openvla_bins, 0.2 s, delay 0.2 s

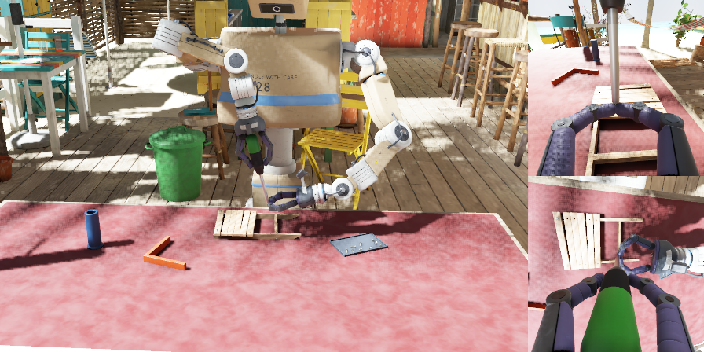R -19 -40 1699, 19 92 35, 98 -16 -12, 28, tips 0 -22 146, 0 22 146. L 10 87 1746, -97 21 13, 5 -37 93, 0, tips 0 7 130, 0 -7 131. Base. Camera 828, 0 -93 -37

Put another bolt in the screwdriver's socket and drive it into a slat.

127 127 128 128 128 128 26 128 128 128 128 128 128 128 128 128 128 128 128 0 128 127 127 128 129 127 128 128 128
